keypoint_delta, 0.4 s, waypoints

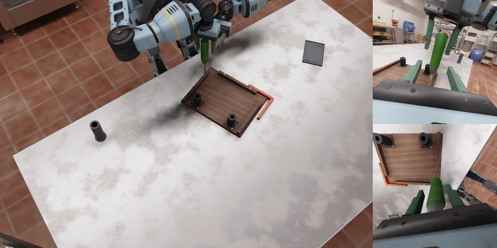R 86 983 897, 9 100 -3, -93 10 36, 54. L 113 1017 958, -36 2 -93, -93 4 36, 63. Base. Camera 1961, 1 88 48, 100 -1 0

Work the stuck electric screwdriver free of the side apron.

R498500501 L469500435510499496491499503 B500500500
